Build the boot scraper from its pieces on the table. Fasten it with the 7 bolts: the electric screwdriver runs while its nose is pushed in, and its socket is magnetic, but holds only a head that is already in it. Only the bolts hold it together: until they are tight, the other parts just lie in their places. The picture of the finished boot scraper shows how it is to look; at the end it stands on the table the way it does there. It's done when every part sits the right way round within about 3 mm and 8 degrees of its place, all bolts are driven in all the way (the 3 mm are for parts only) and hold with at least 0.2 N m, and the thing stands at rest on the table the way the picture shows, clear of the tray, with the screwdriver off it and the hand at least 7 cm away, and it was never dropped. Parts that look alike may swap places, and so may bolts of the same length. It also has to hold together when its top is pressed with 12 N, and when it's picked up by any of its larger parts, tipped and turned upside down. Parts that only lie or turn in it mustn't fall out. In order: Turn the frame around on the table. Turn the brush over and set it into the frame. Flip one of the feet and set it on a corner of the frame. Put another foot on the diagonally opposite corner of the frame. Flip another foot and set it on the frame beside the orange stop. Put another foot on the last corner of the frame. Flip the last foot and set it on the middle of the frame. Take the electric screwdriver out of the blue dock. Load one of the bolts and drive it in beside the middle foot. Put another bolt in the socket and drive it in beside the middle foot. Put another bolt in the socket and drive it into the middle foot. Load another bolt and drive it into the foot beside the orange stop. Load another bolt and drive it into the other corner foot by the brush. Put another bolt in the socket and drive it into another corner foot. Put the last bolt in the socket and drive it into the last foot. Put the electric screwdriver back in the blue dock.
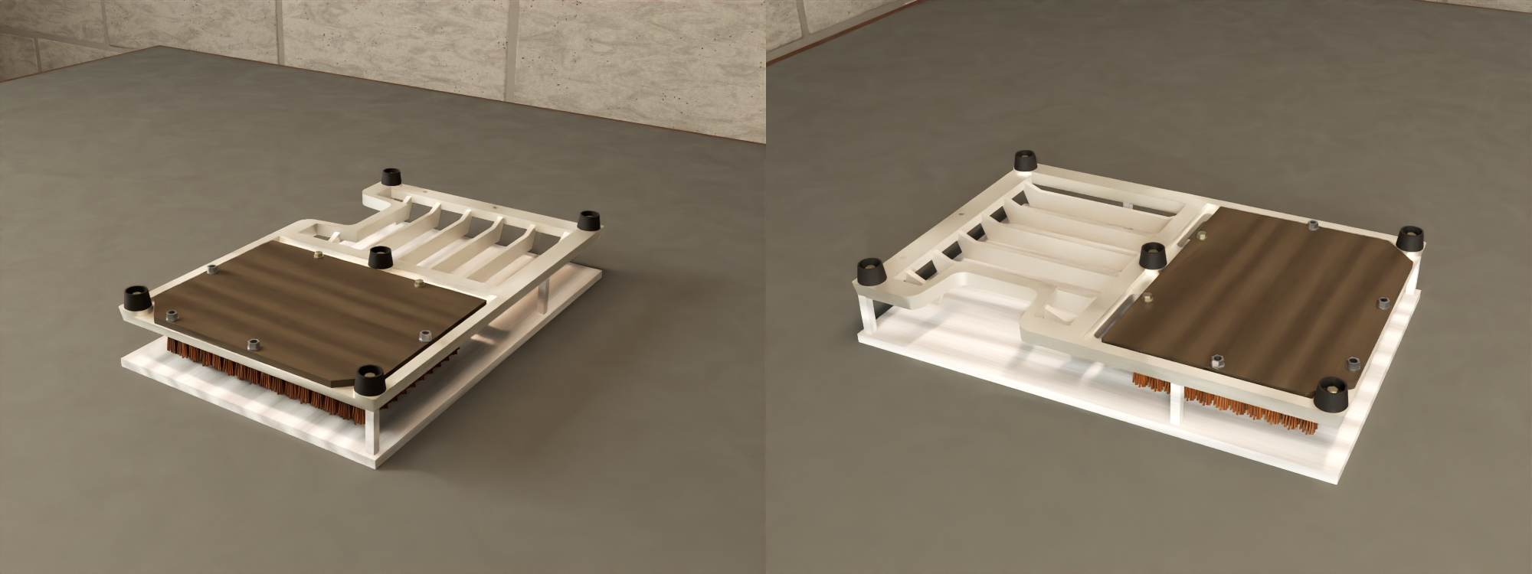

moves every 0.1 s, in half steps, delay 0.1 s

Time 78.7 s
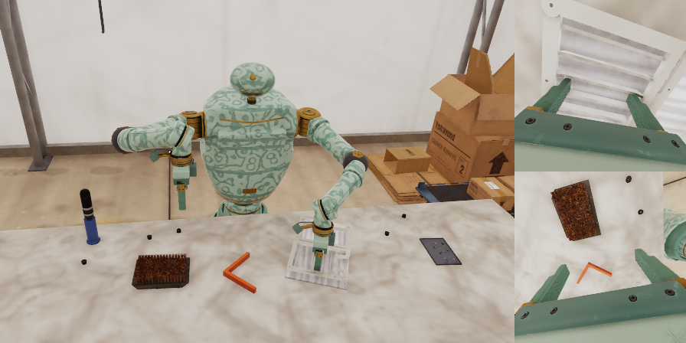C530 R450695536501600501491499600110e397665578 L564752531500600500513500599093e601688594

L514500508500442500500
L516500510500442500500e516516512
L516500512500440500500
L516500514500440500500
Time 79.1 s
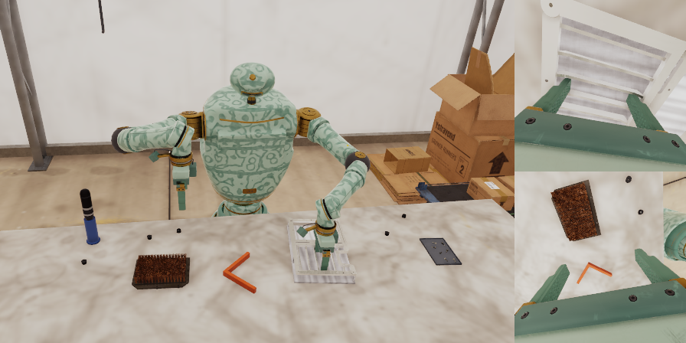C530 R450695536501600501491499600110e397665578 L567752533500600501487499599093e604690595

L516500516500440500500
L516500518498440500500
L514500518498440500500
L514500520500440498500
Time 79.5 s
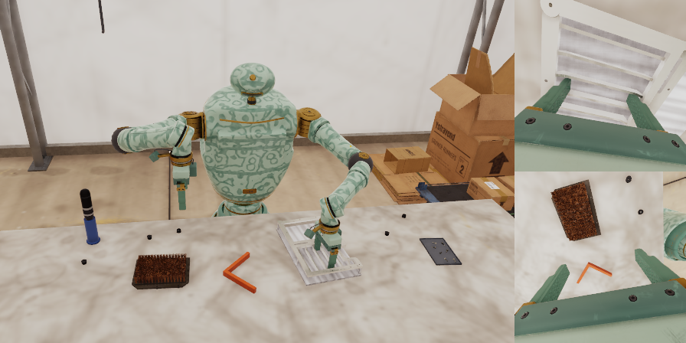C530 R450695536501600501491499600110e397665578 L570752536499600500461499592094e608692599

L512500522500440498500
L512498522500440500500
L510498524500440500500
L510498526500442500500
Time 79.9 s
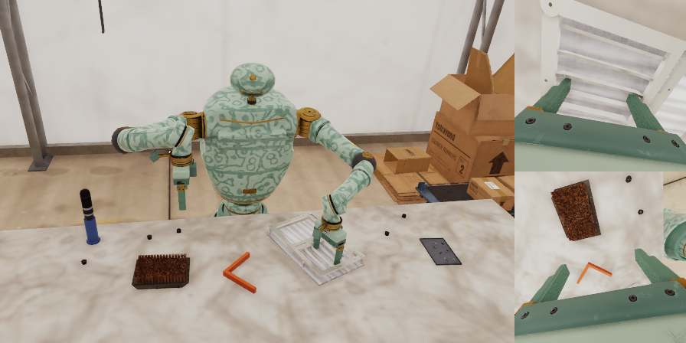C530 R450695536501600501491499600110e397665578 L573752540499600500437500578093e612693602

L508498526500444500500
L506498526500444500500
L506500526502444500500
L506500526502448500500
